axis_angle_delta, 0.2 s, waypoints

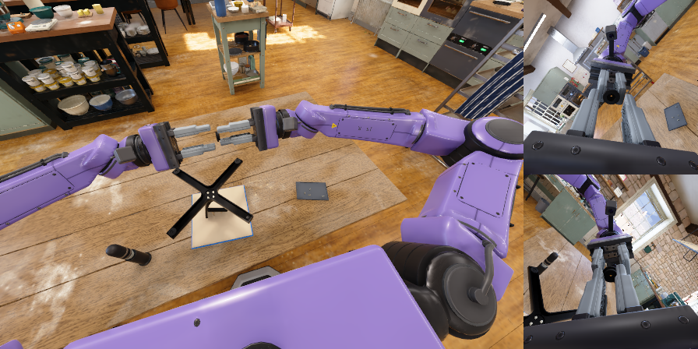R 431 -15 467, 1 100 0, 50 0 87, 17. L 432 22 467, 0 -100 0, -50 0 -87, 33. Base. Camera 119 -19 750, 54 -15 -83, -27 -96 0

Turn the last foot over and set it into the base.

right position: 0.0 0.0 0.0; gripper: 0.0
left position: 0.0 -0.8 -0.1; rotation: 0.13 0.39 0.91 0.1
base: 0.0 0.0 0.0
